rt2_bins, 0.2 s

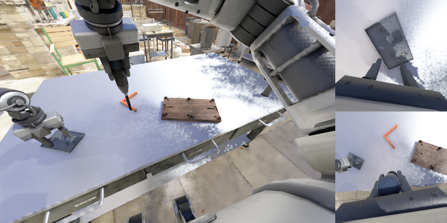R 444 15 314, 33 7 -94, 20 -98 0, 34. L 484 324 55, 1 0 -100, 38 -92 0, 52. Base. Head -18 45. Camera 118 -25 460, 67 -21 -71, -30 -95 0

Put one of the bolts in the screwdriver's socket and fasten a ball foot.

0 128 128 128 128 128 128 199 128 128 123 128 128 130 144 128 128 128 128 128
